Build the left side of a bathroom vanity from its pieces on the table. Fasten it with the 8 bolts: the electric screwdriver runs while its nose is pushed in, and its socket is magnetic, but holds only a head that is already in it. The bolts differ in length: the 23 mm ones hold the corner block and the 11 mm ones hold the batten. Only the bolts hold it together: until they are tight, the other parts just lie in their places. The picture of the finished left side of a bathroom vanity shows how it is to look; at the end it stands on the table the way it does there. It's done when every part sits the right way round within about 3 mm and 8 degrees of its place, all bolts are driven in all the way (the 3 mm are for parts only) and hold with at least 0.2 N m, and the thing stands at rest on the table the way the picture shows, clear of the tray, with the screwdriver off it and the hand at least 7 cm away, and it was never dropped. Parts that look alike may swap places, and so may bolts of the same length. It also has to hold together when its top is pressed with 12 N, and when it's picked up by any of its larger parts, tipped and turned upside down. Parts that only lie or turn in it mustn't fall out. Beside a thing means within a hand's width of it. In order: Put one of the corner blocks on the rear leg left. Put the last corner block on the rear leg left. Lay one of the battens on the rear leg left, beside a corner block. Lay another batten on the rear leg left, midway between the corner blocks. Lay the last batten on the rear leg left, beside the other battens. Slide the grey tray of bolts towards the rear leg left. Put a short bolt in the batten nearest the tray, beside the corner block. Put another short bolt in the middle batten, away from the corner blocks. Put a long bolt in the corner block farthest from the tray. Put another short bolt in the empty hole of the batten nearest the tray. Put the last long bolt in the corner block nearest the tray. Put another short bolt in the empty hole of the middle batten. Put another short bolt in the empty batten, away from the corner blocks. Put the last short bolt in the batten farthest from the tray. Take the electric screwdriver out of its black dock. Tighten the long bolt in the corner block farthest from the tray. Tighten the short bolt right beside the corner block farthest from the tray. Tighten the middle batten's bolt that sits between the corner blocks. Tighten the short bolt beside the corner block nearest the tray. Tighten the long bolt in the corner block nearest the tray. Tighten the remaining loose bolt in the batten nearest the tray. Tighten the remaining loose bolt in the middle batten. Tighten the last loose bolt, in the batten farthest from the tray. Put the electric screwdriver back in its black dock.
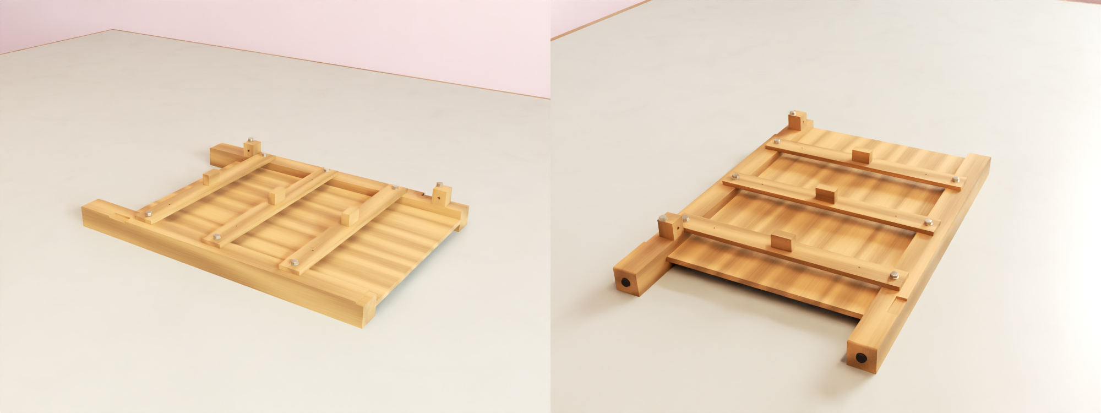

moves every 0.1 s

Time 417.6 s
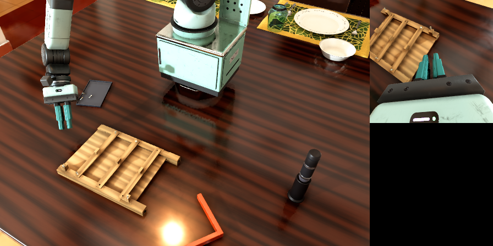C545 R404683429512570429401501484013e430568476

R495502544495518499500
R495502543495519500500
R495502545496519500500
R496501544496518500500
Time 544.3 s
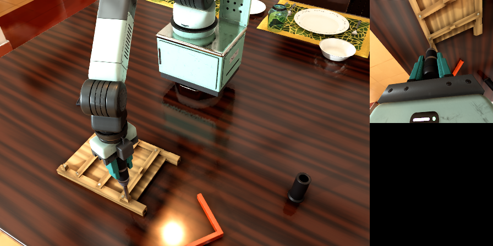C545 R459661370500600500567500575031e471561440

hold
hold
hold
hold
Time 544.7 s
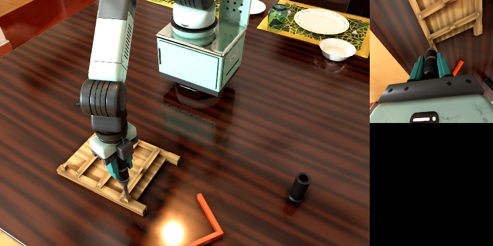C545 R459661370500600500567500575031e471561440

hold
hold
hold
hold
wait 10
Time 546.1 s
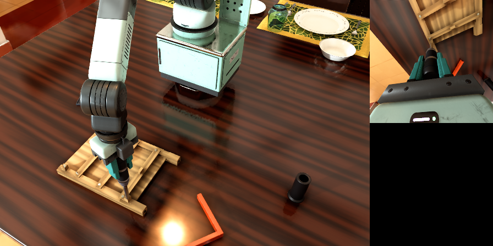C545 R459661370500600500567500575031e471561440

hold
hold
hold
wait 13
R500503501500500500500
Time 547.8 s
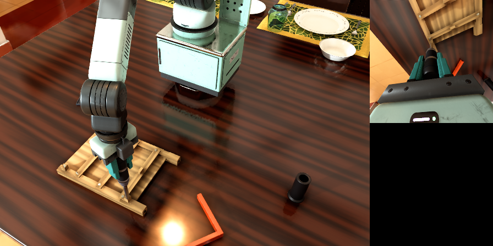C545 R459661370500600500567500575031e471561440

R498501501499500499500
R496500503498500497500
R492501505497500494500
R489502506495501491500
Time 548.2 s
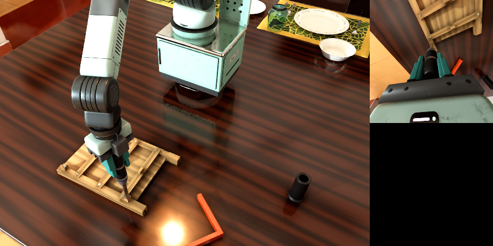C545 R456660372507600496566499575031e467560442

R487503508494500489500
R486503508494500489500
R486504509493500488500
R486505509493500488500
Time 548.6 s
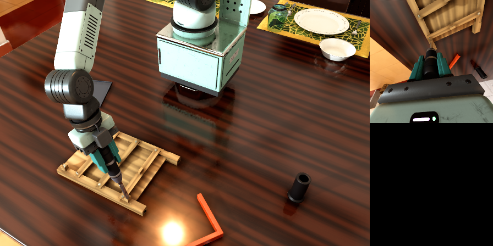C545 R451661375525596485566495575031e454562450

R487505508494500489500
R489504506495500491500
R492503505496500493500
R495501503498500495500
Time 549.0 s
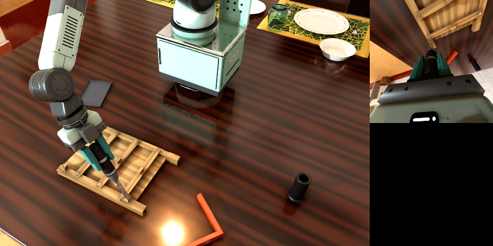C545 R447663377537590478565492576031e443567457

R497498502
R499495500
R501492497502498501500
R502490494504496503500
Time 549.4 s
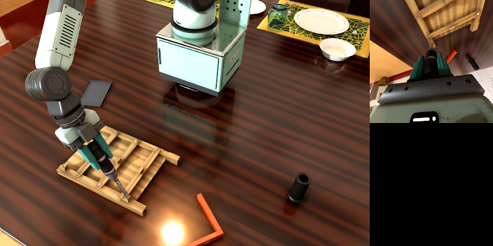C545 R447661377537591481563490577031e443567457

R503490490508493506500
R503492487510491508500
R504494485512490509500
R505497485512489510500
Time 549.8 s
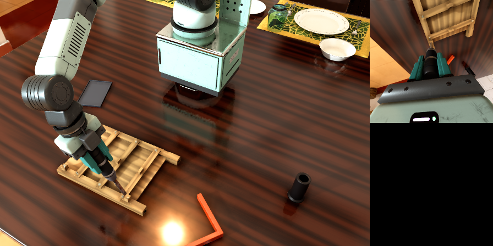C545 R448658372528596500554485582031e452570446

R507499486512489511500
R508501487511490511500
R509502488511490511500
R509504490510491510500
